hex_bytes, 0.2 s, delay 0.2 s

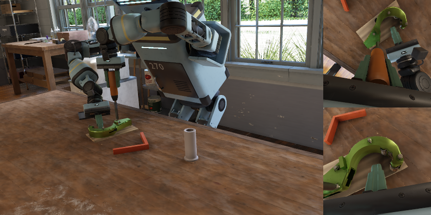R -298 483 1313, 23 64 -73, -95 -1 -31, 0. L -229 307 1360, 0 100 0, -96 0 26, 32. Base. Camera 1264, -2 30 95, 100 7 0

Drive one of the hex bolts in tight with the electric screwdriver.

800800800800800800FFF8028047FA800800800FFF800800800
